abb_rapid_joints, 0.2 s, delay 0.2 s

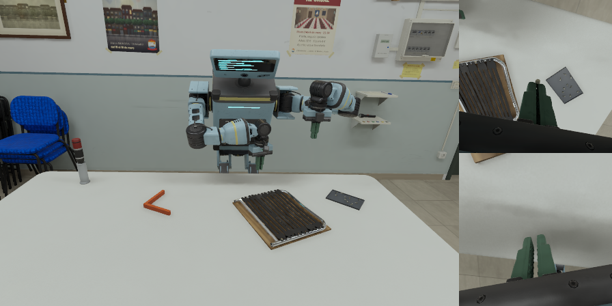R joints 101 2 -84 103 -106 99 78, 370 71 82, -1 0 -100, 35 -94 0, 7. L joints 123 60 -70 115 -78 110 -122, 438 299 276, 0 0 -100, 0 100 0, 2. Torso joints 378. Base. Camera 1566 -128 654, -92 4 -38, 3 100 2
T_ROB_R: MoveAbsJ [101.4,1.8,-83.9,102.7,-106.1,99.0,78.0], vmax, fine, tool0;
T_ROB_R: g_MoveTo 7.2;
T_ROB_L: MoveAbsJ [122.6,59.7,-69.6,114.8,-78.0,110.5,-122.4], vmax, fine, tool0;
T_ROB_L: g_MoveTo 1.6;
Set_torso [378.4];
Set_base [0.0,0.0,0.0];

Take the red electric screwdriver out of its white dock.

T_ROB_R: MoveAbsJ [101.4,1.7,-83.9,102.5,-106.0,99.0,77.9], vmax, fine, tool0;
T_ROB_R: g_MoveTo 8.6;
T_ROB_L: MoveAbsJ [122.5,59.8,-69.7,114.7,-78.0,110.4,-122.6], vmax, fine, tool0;
T_ROB_L: g_MoveTo 0.0;
Set_base [-26.0,-56.8,0.1];
